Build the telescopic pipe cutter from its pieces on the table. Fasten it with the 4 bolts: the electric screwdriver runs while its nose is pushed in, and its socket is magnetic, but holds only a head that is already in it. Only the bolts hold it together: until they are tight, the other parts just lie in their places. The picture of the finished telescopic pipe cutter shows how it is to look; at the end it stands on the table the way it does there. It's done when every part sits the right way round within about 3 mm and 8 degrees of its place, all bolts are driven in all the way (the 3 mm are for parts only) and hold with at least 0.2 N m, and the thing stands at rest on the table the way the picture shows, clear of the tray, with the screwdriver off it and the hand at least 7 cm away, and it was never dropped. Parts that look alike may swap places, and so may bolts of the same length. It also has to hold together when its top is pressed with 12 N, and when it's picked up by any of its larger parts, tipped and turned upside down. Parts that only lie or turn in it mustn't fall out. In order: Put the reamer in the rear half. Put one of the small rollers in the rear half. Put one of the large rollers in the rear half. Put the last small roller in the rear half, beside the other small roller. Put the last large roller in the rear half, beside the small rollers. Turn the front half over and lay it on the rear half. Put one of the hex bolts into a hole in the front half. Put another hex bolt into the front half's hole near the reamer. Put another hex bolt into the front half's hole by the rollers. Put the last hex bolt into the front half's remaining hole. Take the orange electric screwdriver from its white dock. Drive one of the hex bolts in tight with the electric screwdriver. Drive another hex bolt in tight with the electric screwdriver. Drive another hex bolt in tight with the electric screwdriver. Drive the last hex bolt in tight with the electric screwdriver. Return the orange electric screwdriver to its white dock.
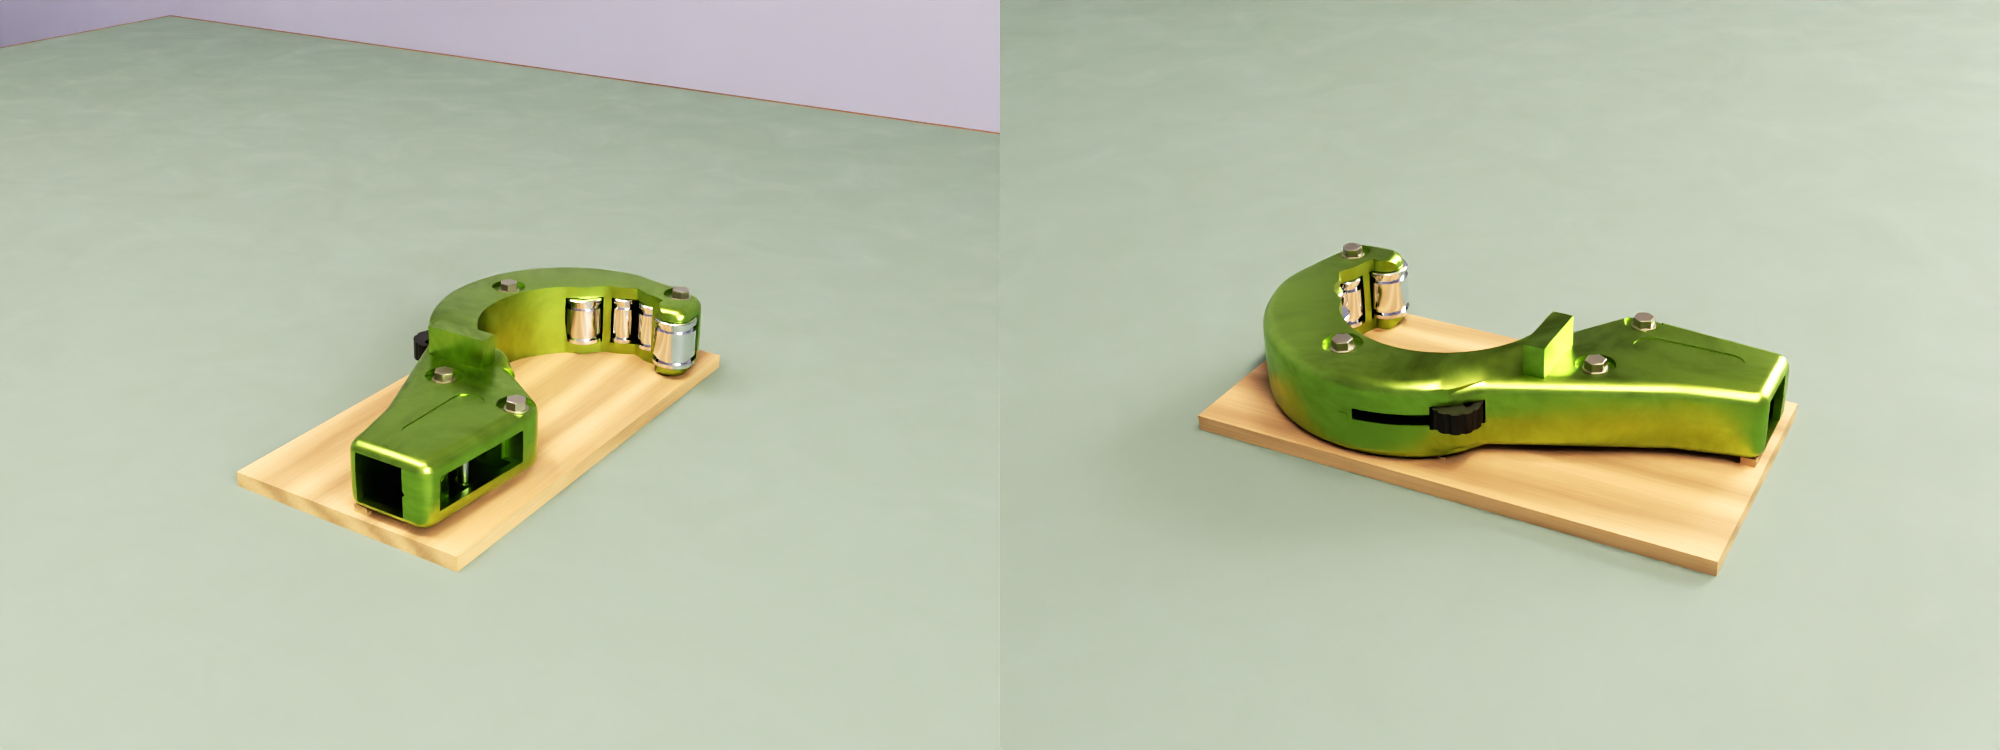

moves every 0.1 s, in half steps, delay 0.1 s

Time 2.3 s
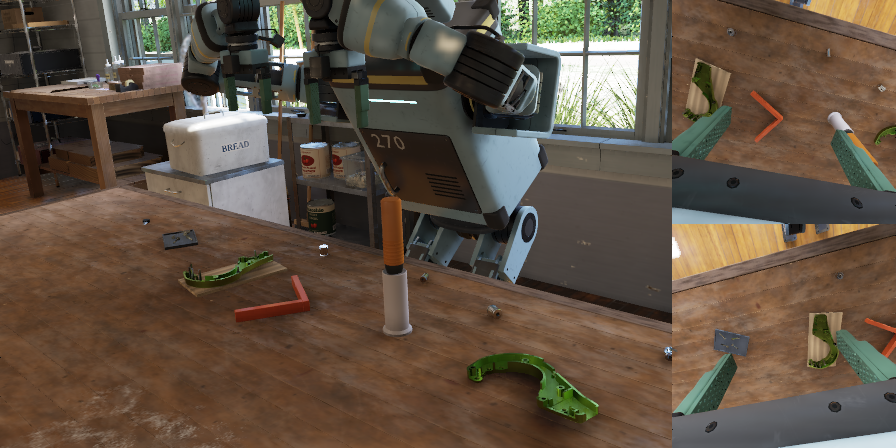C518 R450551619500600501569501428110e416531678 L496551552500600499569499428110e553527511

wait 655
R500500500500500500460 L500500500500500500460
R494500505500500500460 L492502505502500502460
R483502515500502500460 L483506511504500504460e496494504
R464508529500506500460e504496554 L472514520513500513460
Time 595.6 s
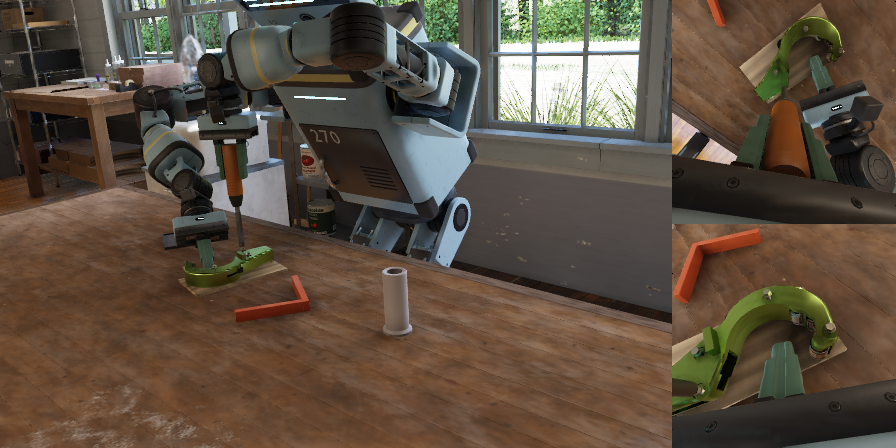C518 R425624573523564426405500470000e383552674 L442579588500600499404500528032e507513550

hold
hold
hold
hold
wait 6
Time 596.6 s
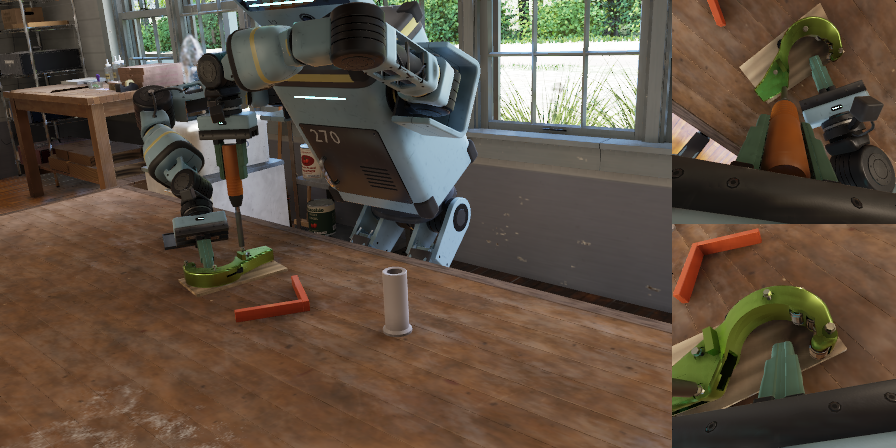C518 R425624573523564426405500470000e383552674 L442579588500600499404500528032e507513550

hold
hold
hold
hold
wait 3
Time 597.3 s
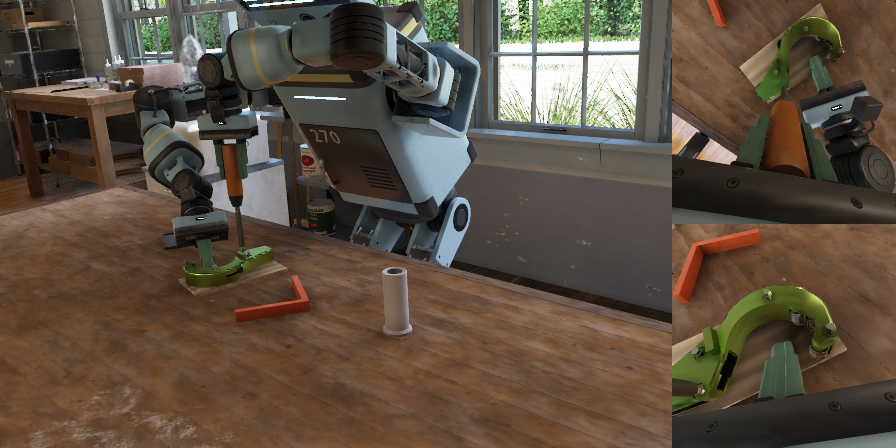C518 R425624573523564426405500470000e383552674 L442579588500600499404500528032e507513550

hold
hold
hold
hold
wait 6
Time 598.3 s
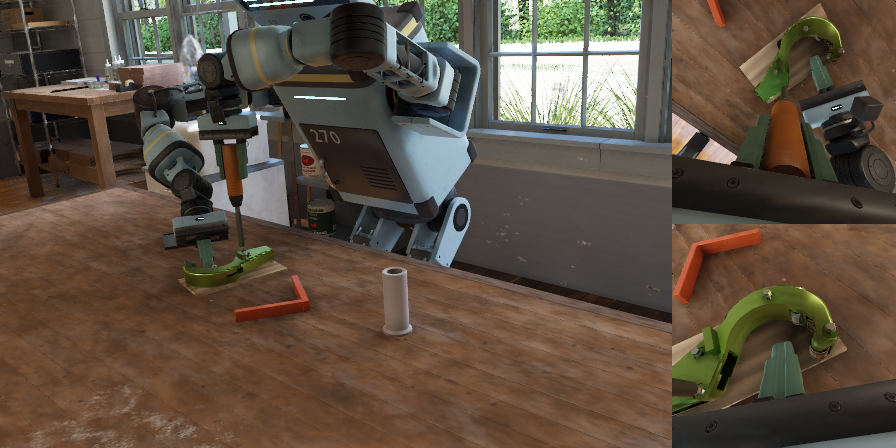C518 R425624573523564426405500470000e383552674 L442579588500600499404500528032e507513550

hold
hold
hold
hold
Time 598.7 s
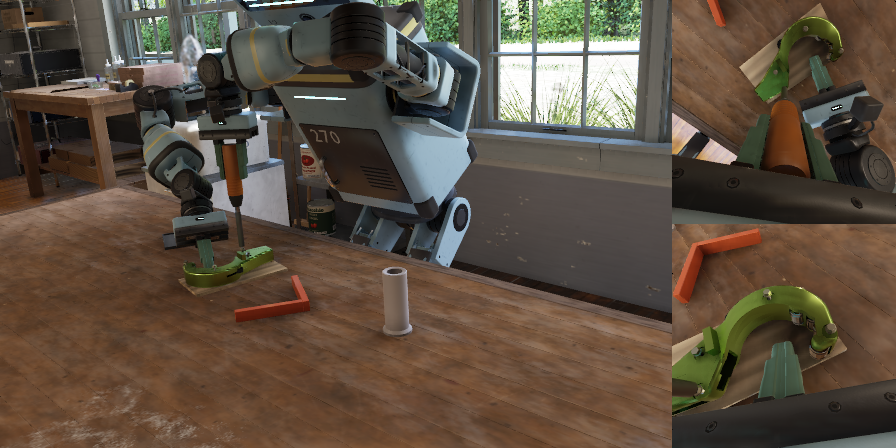C518 R425624573523564426405500470000e383552674 L442579588500600499404500528032e507513550

hold
hold
hold
hold
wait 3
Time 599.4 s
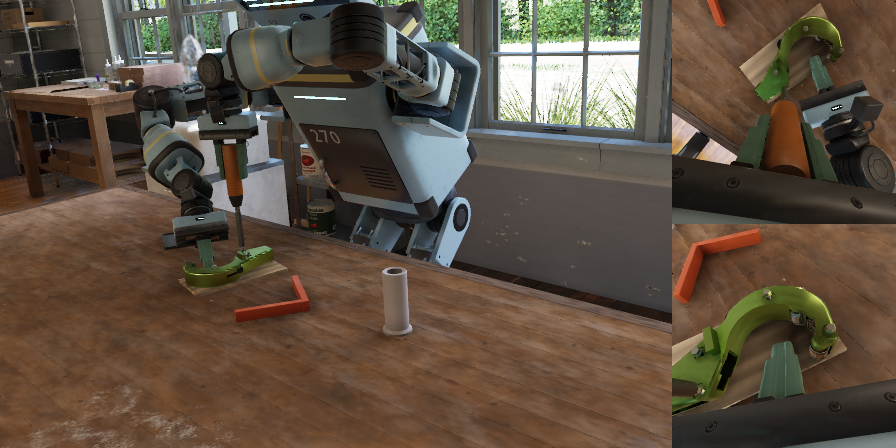C518 R425624573523564426405500470000e383552674 L442579588500600499404500528032e507513550

hold
hold
hold
hold
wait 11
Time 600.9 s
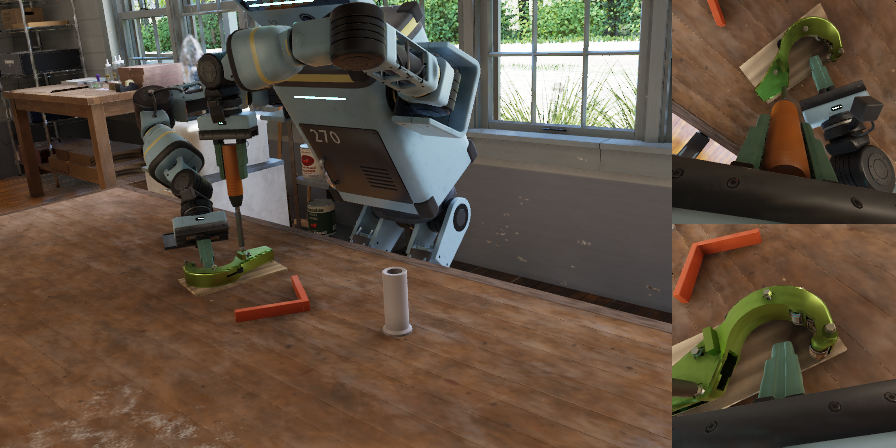C518 R425624573523564426405500470000e383552674 L442579588500600499404500528032e507513550

hold
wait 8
L500502500
hold
L498504498
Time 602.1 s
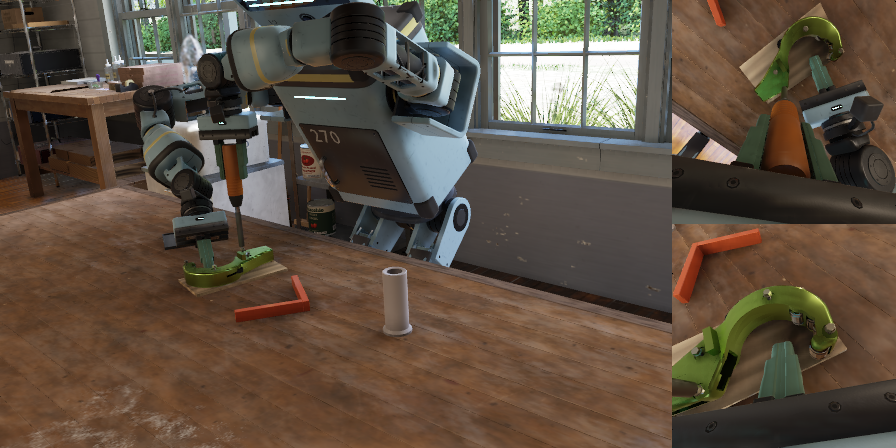C518 R425624573523564426405500470000e383552674 L442580588500600499404500528032e507513550

L498504498
L498504498
hold
L498504498
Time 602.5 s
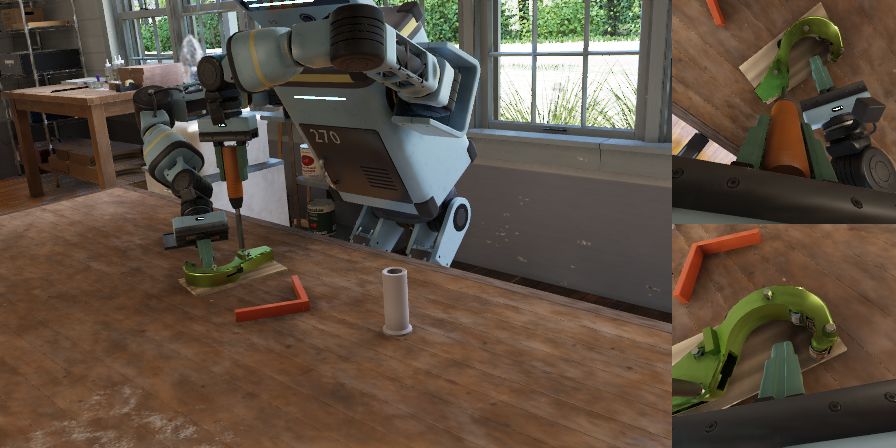C518 R425624573523564426405500470000e383552674 L442580588500600500404500528032e507513550

L500508500
L500508500
L500510498
L498514498e500500502
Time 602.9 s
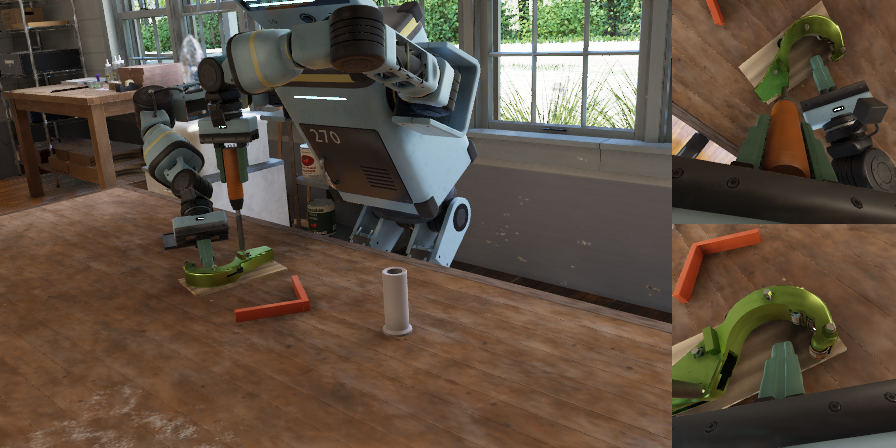C518 R425624573523564426405500470000e383552674 L442581588500600500404500528032e507514550

L498514498
hold
hold
hold
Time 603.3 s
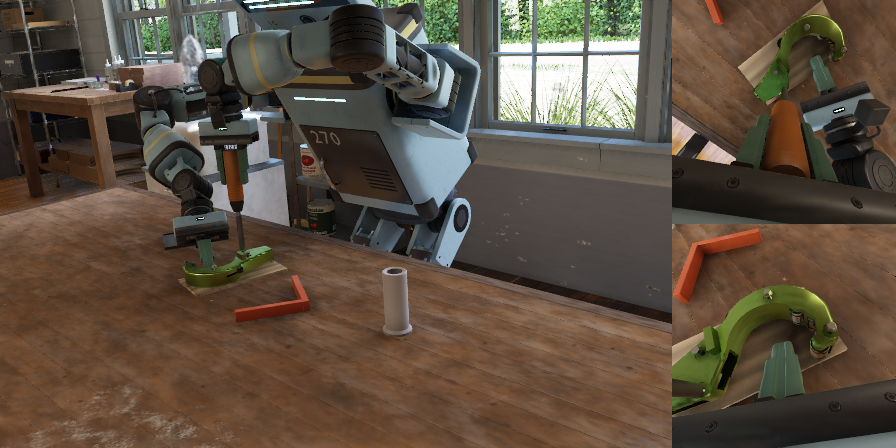C518 R425624573523564426405500470000e383552674 L442582588500600499404500528032e507514550

hold
hold
hold
hold
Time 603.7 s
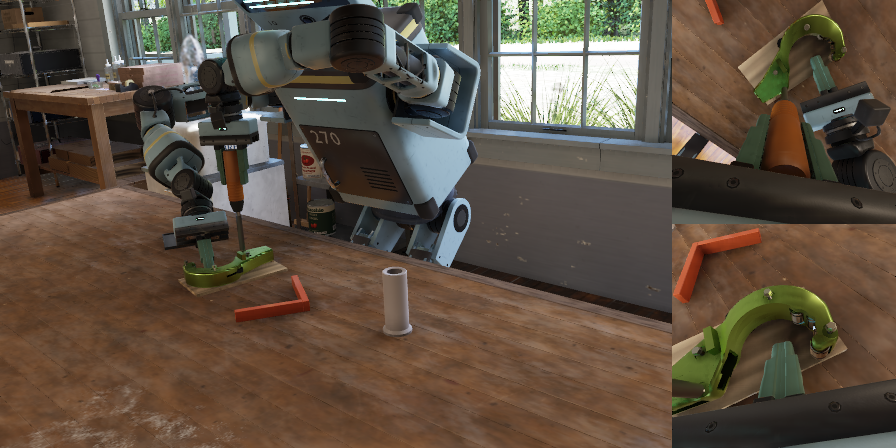C518 R425624573523564426405500470000e383552674 L442582588500600500404500528032e507514550

hold
hold
hold
hold
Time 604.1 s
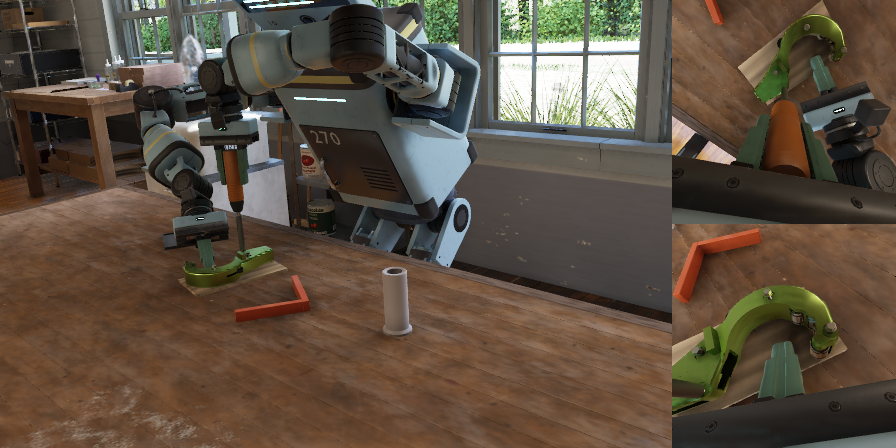C518 R425624573523564426405500470000e383552674 L442582588500600500404500528032e507514550

hold
hold
hold
hold
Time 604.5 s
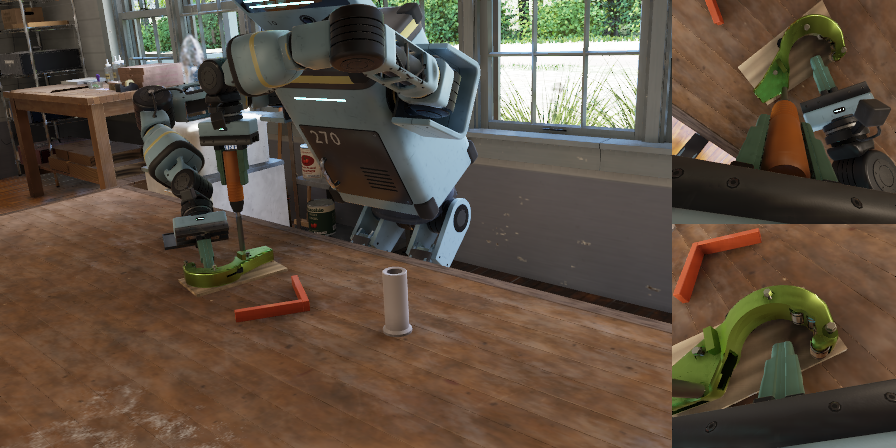C518 R425624573523564426405500470000e383552674 L442582588500600500404500528032e507514550

hold
hold
hold
hold
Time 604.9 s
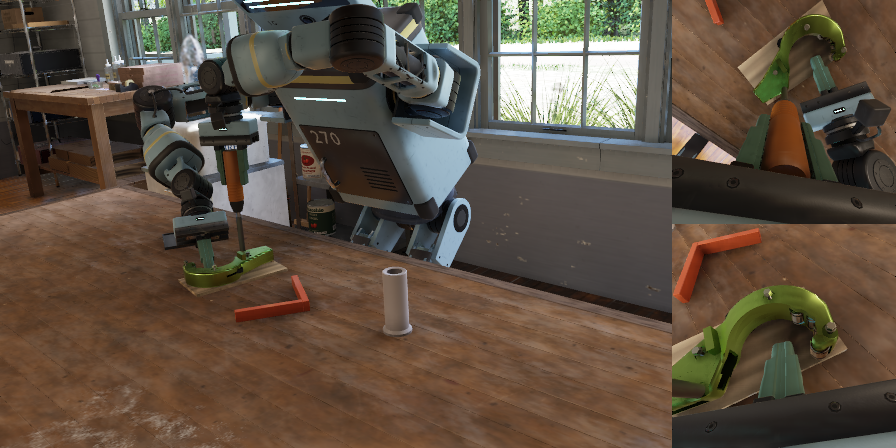C518 R425624573523564426405500470000e383552674 L442582588500600500404500528032e507514550

hold
hold
hold
hold
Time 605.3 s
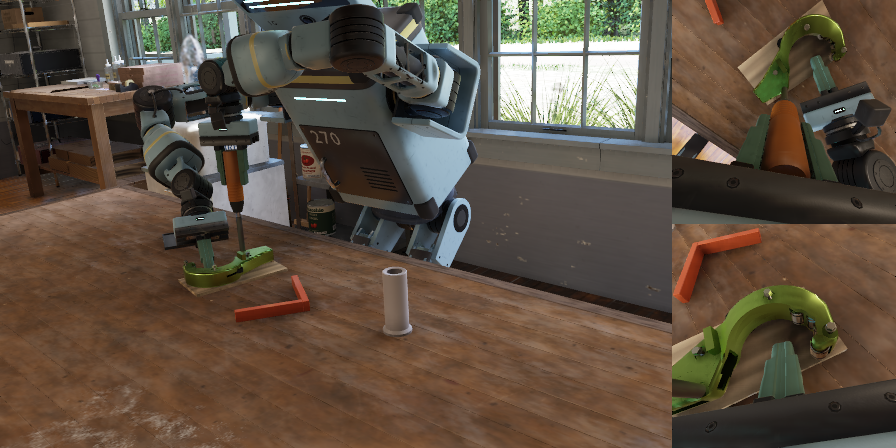C518 R425624573523564426405500470000e383552674 L442583588500600500404500528032e507514550

hold
hold
hold
hold
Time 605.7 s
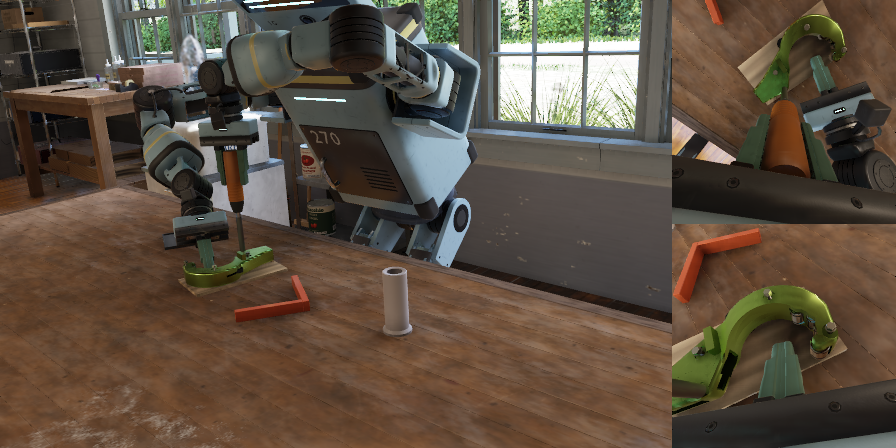C518 R425624573523564426405500470000e383552674 L442583588500600500404500528032e507514550

hold
hold
hold
hold
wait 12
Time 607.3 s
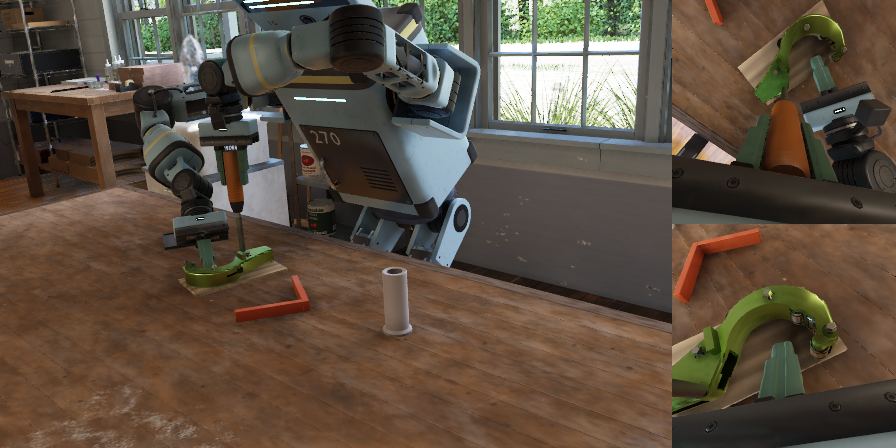C518 R425624573523564426405500470000e383552674 L442583588500600500404500528032e507514550

hold
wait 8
L500508498
L500510496
L500510496
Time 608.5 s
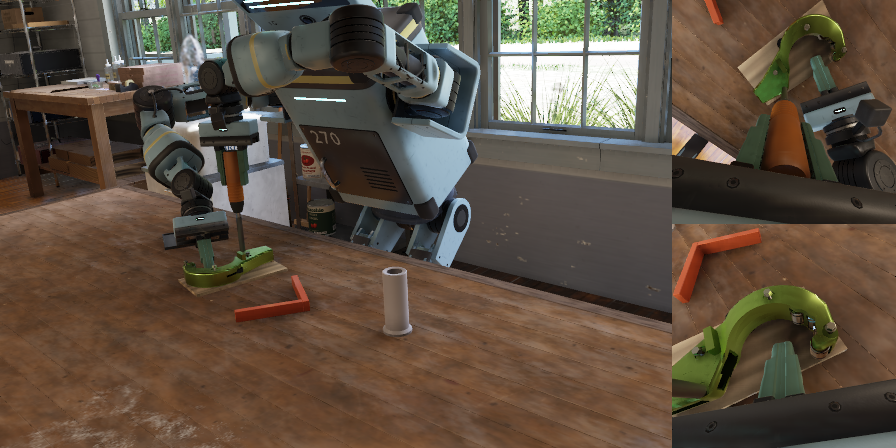C518 R425624573523564426405500470000e383552674 L442583588500600500404500528032e507514550

L500510498
hold
L500510498
hold
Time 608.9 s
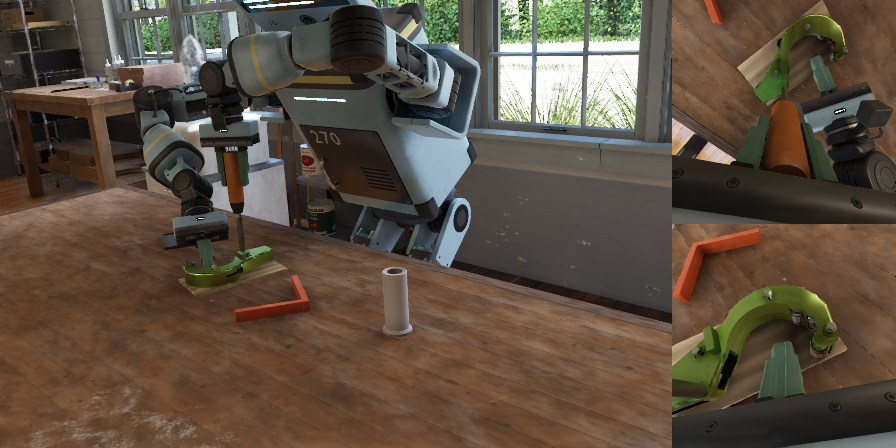C518 R425624573523564426405500470000e383552674 L442583588500600500404500528032e507514550

hold
hold
L500510498
hold
